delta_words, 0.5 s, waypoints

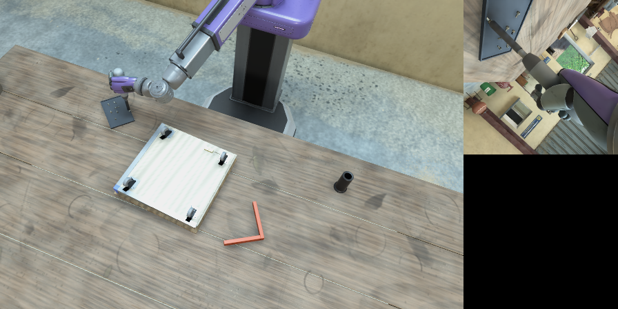R -379 945 937, -48 4 88, -86 18 -47, 0, tips 35 65 102, 19 32 74, 6 29 74, -8 26 69, -20 27 70. Base. Camera 1107, 5 85 53, 100 -5 0

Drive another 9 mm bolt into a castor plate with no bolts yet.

R right 1 up 6 tipaway 0 open 1t499502499i501499498m500500501r499502483l503500479 B500500500
